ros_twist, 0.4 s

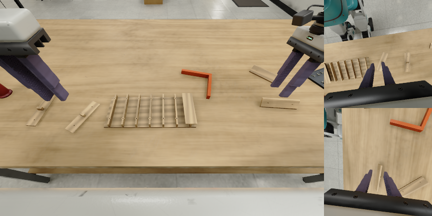R 445 -391 85, -18 2 -98, 98 -7 -18, 43. L 351 257 163, 0 -1 -100, 0 100 -1, 26. Base. Camera 142 0 402, 58 0 -82, 0 -100 0

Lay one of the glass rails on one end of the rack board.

right_twist: {linear: {x: 0.003, y: 0.000, z: -0.017}, angular: {x: 0.00, y: 0.00, z: -0.01}}
right_gripper: {position: 0.043}
left_twist: {linear: {x: -0.005, y: 0.026, z: 0.009}, angular: {x: 0.00, y: 0.00, z: 0.00}}
left_gripper: {position: 0.026}
cmd_vel: {linear: {x: 0.000, y: 0.000}, angular: {z: 0.000}}
